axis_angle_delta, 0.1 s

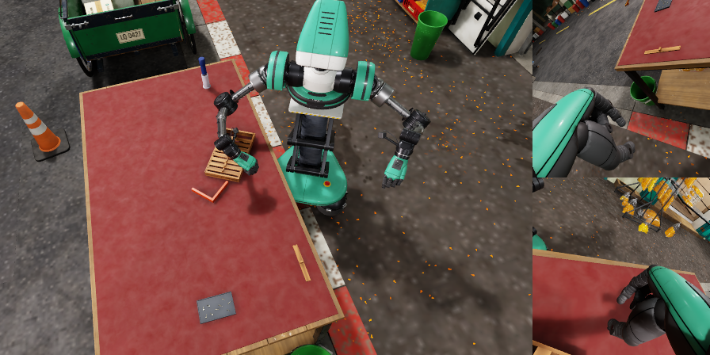R 494 -251 115, 1 3 -100, 9 100 3, 14, tips 15 26 125, 15 67 125, 6 44 75, -10 40 66, -21 39 59. L 541 350 262, 0 -1 -100, -96 26 0, 14, tips 15 -26 124, 15 -67 126, 6 -43 75, -10 -40 66, -21 -39 59. Base. Camera 1490 66 1579, -55 -13 -83, -21 98 -2

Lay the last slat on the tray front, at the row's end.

right position: 0.0 0.0 0.0; gripper: 1.5; thumb: 0.0 0.0 0.0; index: -0.1 0.0 0.0; middle: 0.0 0.0 0.0; ring: 0.0 0.0 -0.1; little: 0.0 0.0 0.0
left position: 0.0 0.0 0.0; thumb: 0.0 0.0 0.0; index: 0.0 0.0 -0.1; middle: 0.0 0.0 0.0; ring: 0.0 0.0 -0.1; little: 0.0 0.0 0.0
base: 3.4 2.0 0.0
